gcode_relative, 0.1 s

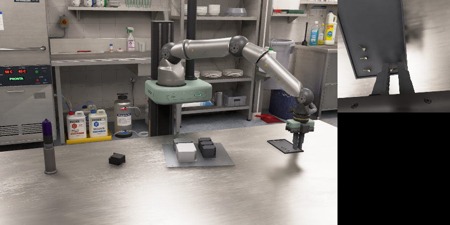R 595 403 23, 0 0 -100, 10 100 0, 13. Base. Camera 1755 -597 595, -91 31 -29, 32 95 2

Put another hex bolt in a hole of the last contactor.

G91 G1 X-1.4 Y-0.2 Z4.1 A0.0 B0.0 C3.1 S9.9
